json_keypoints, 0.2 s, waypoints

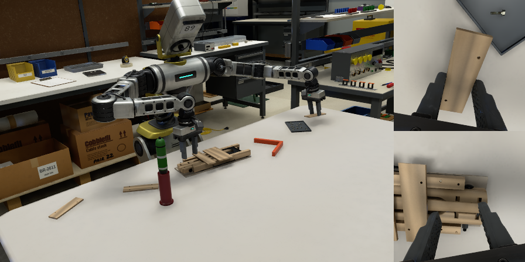R 346 -186 837, 0 0 -100, 13 -99 0, 49. L 373 609 812, 8 17 -98, -99 9 -6, 34. Base. Camera 1396 -961 1398, -74 58 -34, 63 77 -7
{"right": {"points": [346.1, -186.5, 956.8, 341.8, -152.2, 836.9, 350.9, -220.2, 836.7]}, "left": {"points": [363.6, 589.0, 930.2, 345.9, 611.4, 810.5, 400.0, 606.5, 814.0]}, "base": [0.0, 0.0, 0.000]}

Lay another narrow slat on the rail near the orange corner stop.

{"right": {"points": [342.6, -222.4, 956.8, 332.0, -185.9, 836.9, 353.6, -258.1, 836.7]}, "left": {"points": [384.0, 547.4, 930.4, 388.7, 564.1, 811.2, 409.3, 559.5, 813.3]}, "base": [-0.1, 0.1, 0.001]}
